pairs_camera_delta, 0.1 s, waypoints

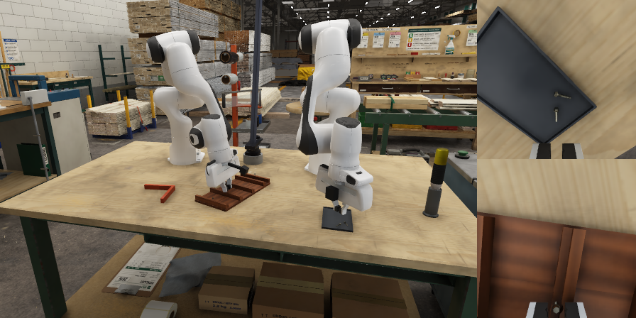R -45 111 1258, 20 96 21, -47 28 -84, 14. L 322 158 1021, 2 95 31, 50 26 -83, 10. Camera 538, -2 -95 -31

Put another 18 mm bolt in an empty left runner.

R: position x=+0 y=+0 z=+0 rotation rx=-0.2 ry=+0.2 rz=-0.5 | L: position x=-1 y=+0 z=+1 grip=+1
